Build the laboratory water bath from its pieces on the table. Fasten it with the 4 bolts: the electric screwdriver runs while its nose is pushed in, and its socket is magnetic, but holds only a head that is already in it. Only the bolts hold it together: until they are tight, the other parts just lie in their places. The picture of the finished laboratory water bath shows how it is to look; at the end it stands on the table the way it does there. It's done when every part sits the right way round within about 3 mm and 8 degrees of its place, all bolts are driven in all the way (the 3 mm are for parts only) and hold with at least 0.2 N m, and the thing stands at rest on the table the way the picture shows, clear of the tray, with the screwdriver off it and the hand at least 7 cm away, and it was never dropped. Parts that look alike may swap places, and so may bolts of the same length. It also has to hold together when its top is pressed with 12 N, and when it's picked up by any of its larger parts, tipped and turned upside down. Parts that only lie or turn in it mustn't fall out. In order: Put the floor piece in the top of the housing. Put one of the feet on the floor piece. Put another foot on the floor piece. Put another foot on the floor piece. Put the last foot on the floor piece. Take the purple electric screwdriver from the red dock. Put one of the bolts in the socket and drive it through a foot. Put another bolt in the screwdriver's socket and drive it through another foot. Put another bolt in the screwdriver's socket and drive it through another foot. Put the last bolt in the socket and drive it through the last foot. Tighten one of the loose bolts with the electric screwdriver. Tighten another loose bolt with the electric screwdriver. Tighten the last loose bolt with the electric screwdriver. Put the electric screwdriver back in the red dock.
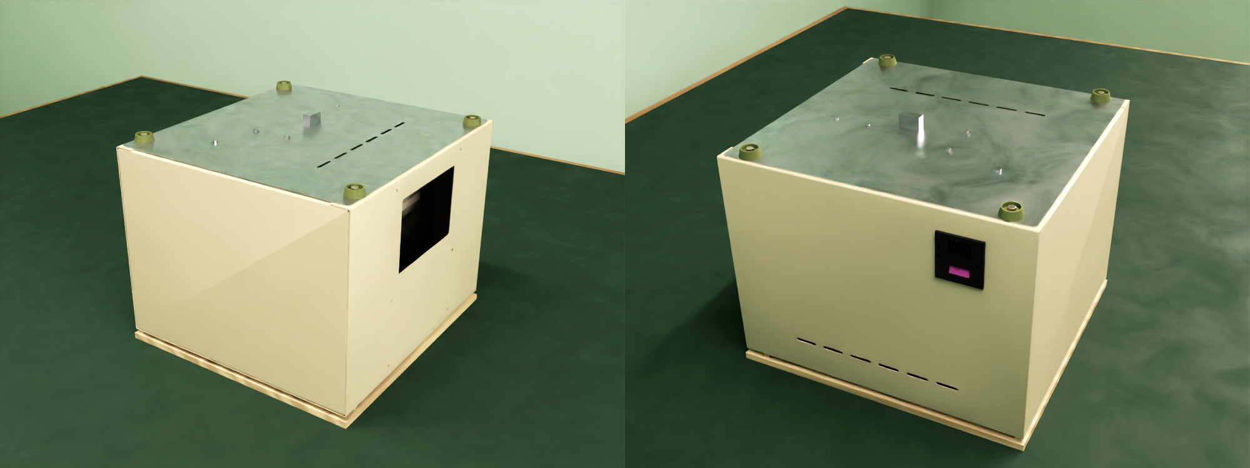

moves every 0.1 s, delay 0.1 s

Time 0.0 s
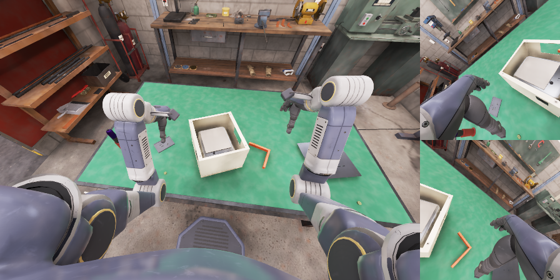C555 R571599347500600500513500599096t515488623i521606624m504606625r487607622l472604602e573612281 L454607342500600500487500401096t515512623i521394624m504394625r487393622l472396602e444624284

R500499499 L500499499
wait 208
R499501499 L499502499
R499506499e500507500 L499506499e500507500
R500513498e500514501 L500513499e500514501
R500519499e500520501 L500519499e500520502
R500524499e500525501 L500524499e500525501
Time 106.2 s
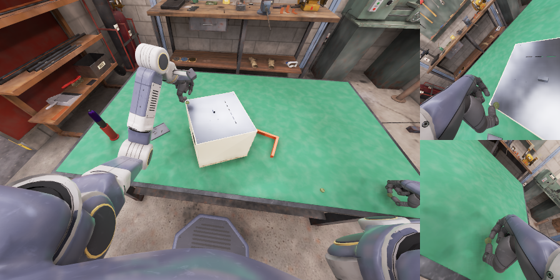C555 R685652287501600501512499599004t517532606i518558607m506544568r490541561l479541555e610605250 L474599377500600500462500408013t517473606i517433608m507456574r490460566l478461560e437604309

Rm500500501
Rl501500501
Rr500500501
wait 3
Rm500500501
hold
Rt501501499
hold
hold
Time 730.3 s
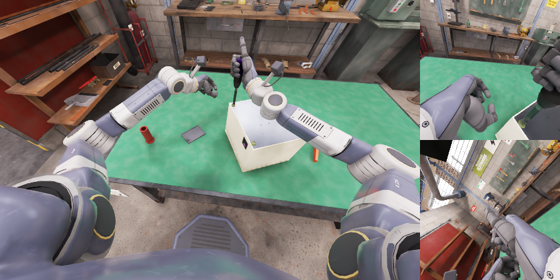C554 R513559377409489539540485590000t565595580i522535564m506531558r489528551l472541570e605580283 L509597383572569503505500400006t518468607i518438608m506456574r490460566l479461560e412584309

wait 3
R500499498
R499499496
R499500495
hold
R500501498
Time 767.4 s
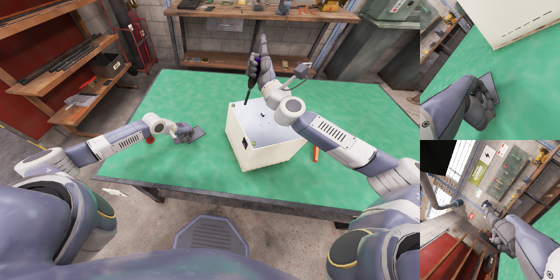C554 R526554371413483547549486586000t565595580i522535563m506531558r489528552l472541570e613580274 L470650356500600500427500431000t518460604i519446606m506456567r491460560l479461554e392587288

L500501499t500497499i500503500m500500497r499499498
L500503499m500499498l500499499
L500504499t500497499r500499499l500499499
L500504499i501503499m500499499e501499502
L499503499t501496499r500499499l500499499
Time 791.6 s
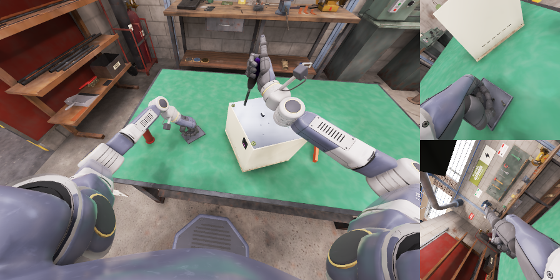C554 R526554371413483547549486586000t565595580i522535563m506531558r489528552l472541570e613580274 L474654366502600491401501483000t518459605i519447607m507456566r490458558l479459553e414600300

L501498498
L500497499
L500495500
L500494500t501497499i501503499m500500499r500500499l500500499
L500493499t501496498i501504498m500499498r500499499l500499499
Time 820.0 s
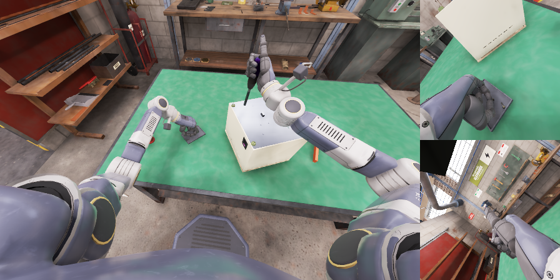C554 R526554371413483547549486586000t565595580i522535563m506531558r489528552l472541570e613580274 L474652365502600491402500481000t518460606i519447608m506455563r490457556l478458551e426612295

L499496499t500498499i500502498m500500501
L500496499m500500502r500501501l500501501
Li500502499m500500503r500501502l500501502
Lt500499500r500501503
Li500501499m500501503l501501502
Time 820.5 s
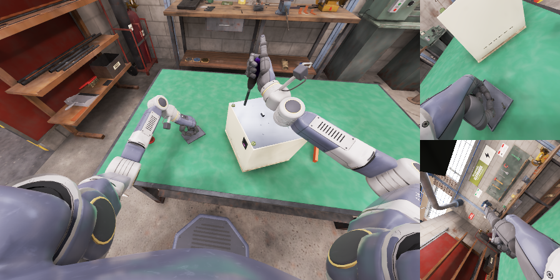C554 R526554371413483547549486586000t565595580i522535563m506531558r489528552l472541570e613580274 L474651365502600491402500481000t518460606i519447607m507455564r490458557l478459552e426612295

Lr500501502l501501502
Lm500500503
Li500502499m500500502r500501502
Ll500500501
hold
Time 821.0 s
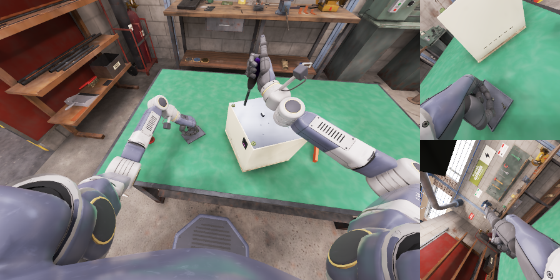C554 R526554371413483547549486586000t565595580i522535563m506531558r489528552l472541570e613580274 L474651365502600491402500481000t518459606i519446607m507456568r490459561l479460555e426612295

Lm500500501
hold
hold
hold
Ll501500501
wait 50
R498497498 L499497499
R493493496 L497490500501500501500
R486490494 L494483502503501503500
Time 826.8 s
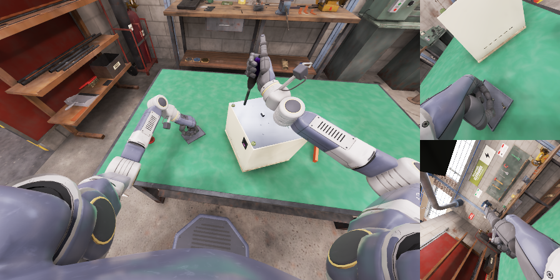C554 R525554371413483547549486586000t565595580i522535563m506531558r489528552l472541570e613580274 L474650365502600491402500481000t518459606i519446607m507456569r490459562l479460556e426612295

R478493493 L488483506507502507500
R474500493 L483487509510502511500
R479505494 L480492510511502513500
R487507496 L478495511512502513500
R494504497 L479495512512503514500
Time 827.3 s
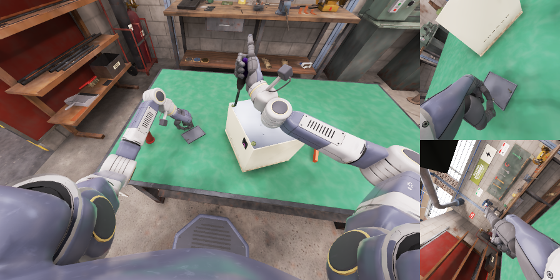C554 R514554368413483547549486586000t565595580i522535563m506531558r489528552l472541570e609577281 L464644371482598510403484483000t518459606i519446607m507456569r490459562l479460556e422609295

R498501498500500499500 L479494512512503514500
L480492511512504514500
L480491511511504514500
L480490511511505514500e491494500
L482489511512505514500
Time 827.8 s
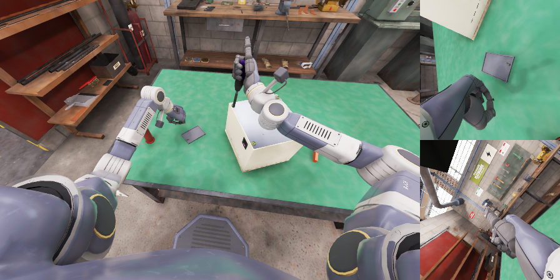C554 R513554368413484547549486586000t565595580i522535563m506531558r489528552l472541570e608578281 L453640378461587530408465484000t518459606i519446607m507456569r490459562l479460556e419608295

L483487511512505514500
L484485510511506514500
L485484509510506514500
L487484508510507514500
L489483508510507514500
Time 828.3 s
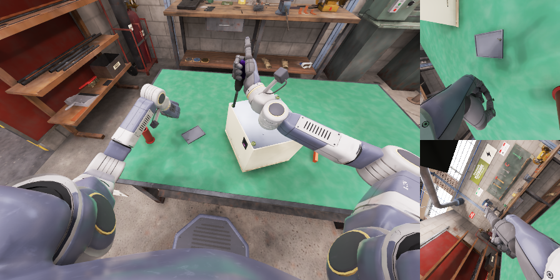C554 R514554368413484547549486586000t565595580i522535563m506531558r489528552l472541570e608578281 L443632385445566552418445484000t518459606i519446607m507456569r490459562l479460556e415606294

L489482509510507514500
L490481509510507514500
L492481508510507514500
L493481507509507514500
L494480507509508514500
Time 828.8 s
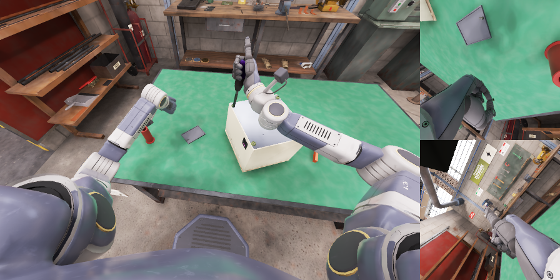C554 R514554368413484547549486586000t565595580i522535563m506531558r489528552l472541570e608578281 L437621391440539570433428482000t518459606i519446607m507456569r490459562l479460556e411604294

L495479506509508515500e491492500
L497479505509508515500
L499481505509508514500
L501481505508508514500
L502480504508508514500
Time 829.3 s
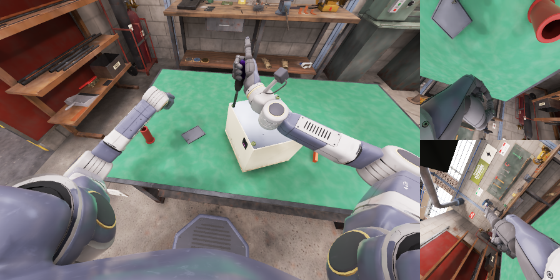C554 R514554368413484547549486586000t565595580i522535563m506531558r489528552l472541570e608578281 L436610396445510583451415478000t518459606i519446607m507456569r490459562l479460556e407601293

L504480502508508515500
L506481501508508515500
L507481501508509514500
L509482501508509514500
L510484500508508515500
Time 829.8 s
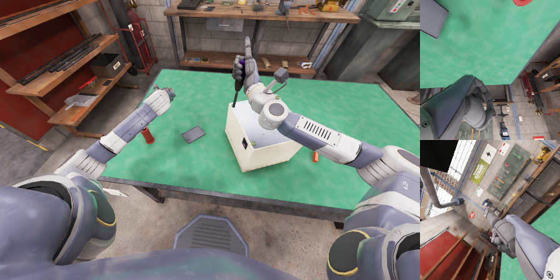C554 R514554368413484547549486586000t565595580i522535563m506531558r489528552l472541570e608578281 L439598398460483590472409471000t518459606i519447607m507456569r490459562l479460556e403598292

L512485499508508515500
L513485498507508515500
L514485498507508515500
L516486497508509515500
L517488495508509515500
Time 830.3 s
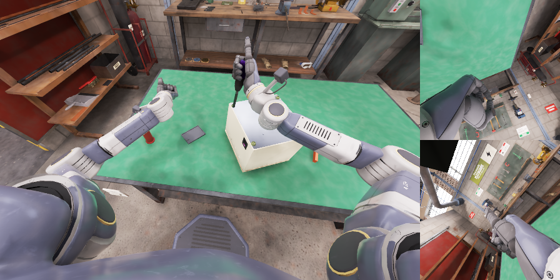C554 R514554368413484547549486586000t565595580i522535563m506531558r489528552l472541570e608578281 L447589398482462591493409460000t518459606i519447607m507456569r490459562l479460556e401595292

L517489494507508515500
L518490493507508515500
L519491493507508515500
L520493492507508515500
L521494491507508515500
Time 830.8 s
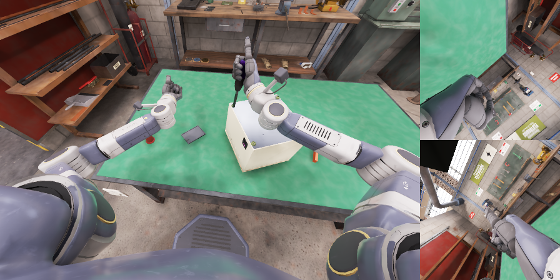C554 R514554368413484547549486586000t565595580i522535563m506531558r489528552l472541570e608578281 L458584395509448585511415448000t518459606i519447607m507456569r490459562l479460556e399592292

L522496490507508515500
L522497489508508515500
L523498488508508515500
L524500487507507515500
L524502486507507515500
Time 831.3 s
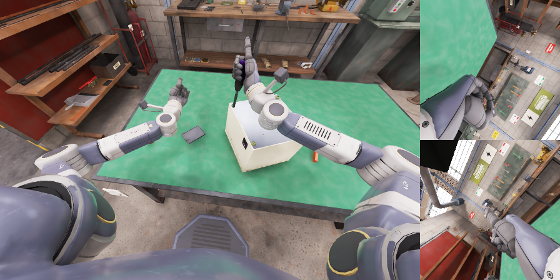C554 R514554368413484547549486586000t565595580i522535563m506531558r489528552l472541570e608578281 L472582389537444574524429434000t518459606i519447607m507456569r490459562l479460556e398590293

L524504486507508516500
L524505485507508516500
L524507484508507515500
L524508484508507515500
L524508484508507515500
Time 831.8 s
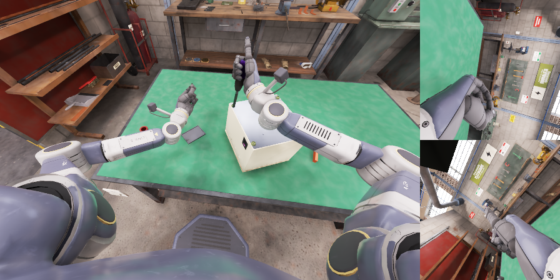C554 R514554368413484547549486586000t565595580i522535563m506531558r489528552l472541570e608578281 L486586380562449559532448421000t518459606i519447607m507456569r490459562l479460556e398588295

L524509484508507515500
L524511483508507516500
L523512483507507516500
L522513483507506515500
L522515482508506515500
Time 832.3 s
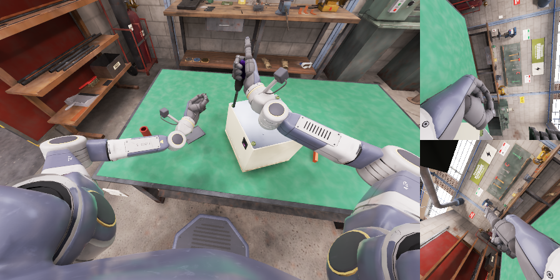C554 R514554368413484547549486586000t565595580i522535563m506531558r489528552l472541570e608578281 L500592371582463543534470411000t518459606i519447607m507456569r490459562l479460556e400586298

L521516483508506516500
L521516483508506515500
L522516484507506514500
L522514487506505512500
L521510490505504509500
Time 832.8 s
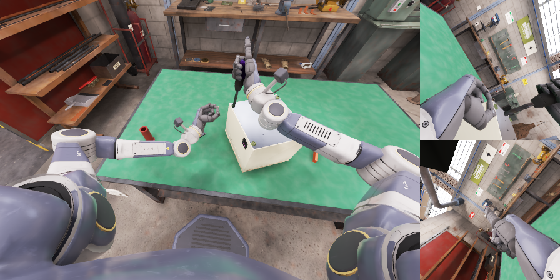C554 R514554368413484547549486586000t565595580i522535563m506531558r489528552l472541570e608578281 L512602362594483530529492404000t518459606i519447607m507456569r490459562l479460556e404584303

L520507494503503506500
L519505498502501504500
L516503501501500502500
L513500501501500501500
hold
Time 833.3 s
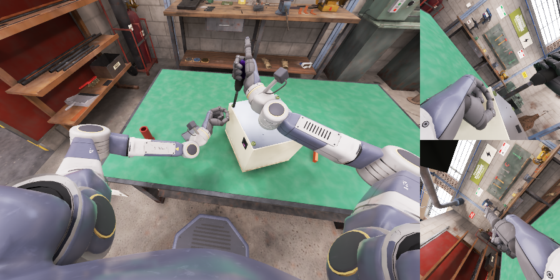C554 R514554368413484547549486586000t565595580i522535563m506531558r489528552l472541570e608578281 L522606361596489526526499403000t518459606i519447607m507456569r490459562l479460556e411585308

L501499499
hold
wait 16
L501500499i500503498
L503500500t501498499i501503498m500500499r500499499l500500499
L505499500m500500498r500499498l500500498
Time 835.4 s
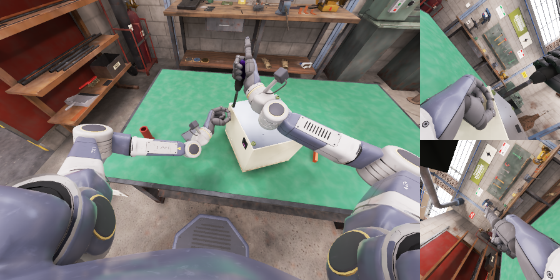C554 R514554368413484547549486586000t565595580i522535563m506531558r489528552l472541570e608578281 L524606361596490526526500403000t518459606i519447607m507456569r490459562l479460556e413585309

L504499500m500500497
L503500500r500499498l500499498
L503500500i500503498m500499498
L503499500r500500498
hold
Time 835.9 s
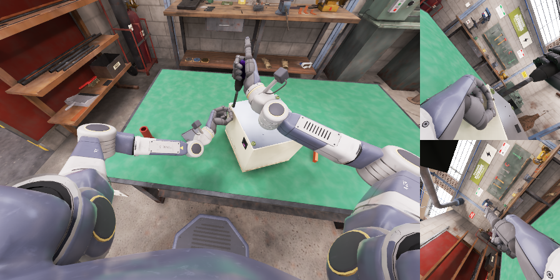C554 R514554368413484547549486586000t565595580i522535563m506531558r489528552l472541570e608578281 L526606361596490526526500403000t518460606i519447607m507456566r490458559l479459553e415586310

L502499499t500497499
L503499499
L503499500
L500499499
hold
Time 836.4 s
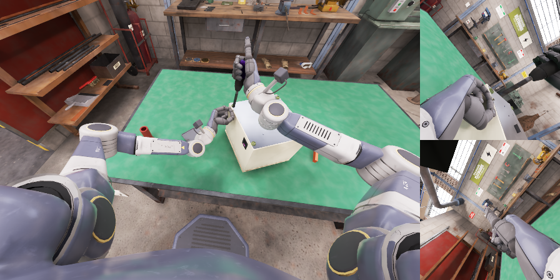C554 R513554368413484547549486586000t565595580i522535563m506531558r489528552l472541570e609578281 L527606362596490526526500403000t518460606i519447607m507455566r490458558l479459553e416586310

hold
hold
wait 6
L501499499
hold
hold
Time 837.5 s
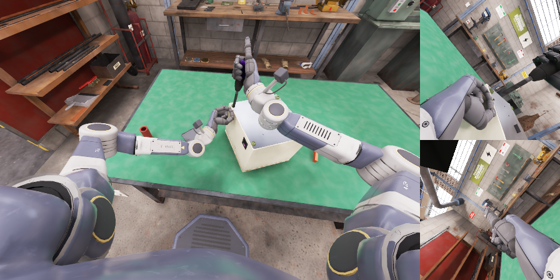C554 R514554368413484547549486586000t565595580i522535563m506531558r489528552l472541570e608578281 L527606362596490526526500403000t518460606i519447607m507455566r490458558l479459553e416586310

hold
Lt499497498
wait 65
Li501503499
hold
hold
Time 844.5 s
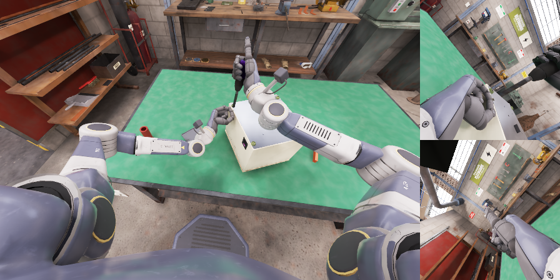C554 R514554368413484547549486586000t565595580i522535563m506531558r489528552l472541570e608578281 L527606362596490526526500403000t518459606i519447607m507455566r490458558l479459553e416586310

hold
Li500503498
hold
hold
hold
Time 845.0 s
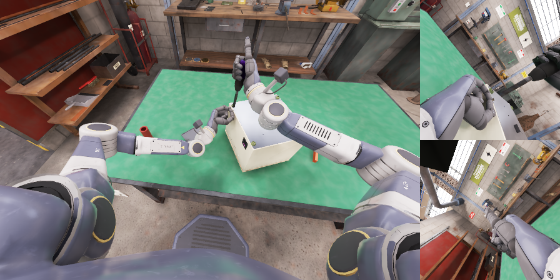C554 R514554368413484547549486586000t565595580i522535563m506531558r489528552l472541570e608578281 L527606362596490526526500403000t518459606i519447607m507455566r490458558l479459553e416586310

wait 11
Lt500498499
hold
hold
hold
hold
hold
R500500499
R500504498
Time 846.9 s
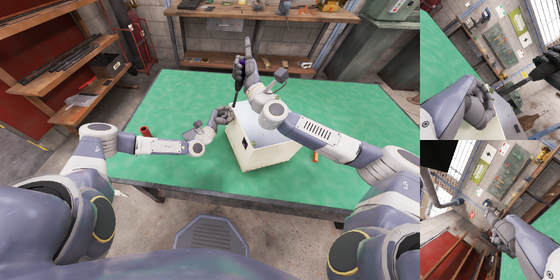C554 R514554368413484547549486586000t565595580i522535563m506531558r489528552l472541570e608578281 L527606362596490526526500403000t518459606i519447607m507455566r490458558l479459553e416586310

R499507498
R499505498
hold
hold
hold
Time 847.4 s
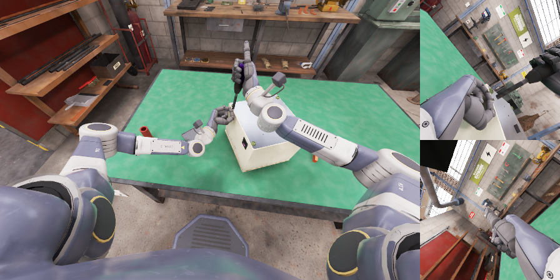C554 R513557368413484547549486586000t565595580i522535563m506531558r489528552l472541570e608580280 L527606362596490526526500403000t518459606i519447607m507455566r490458558l479459553e416586310

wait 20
R501500499 Li501504498
R501502499 Lt501498500
R501503499
R500502499
R500501499
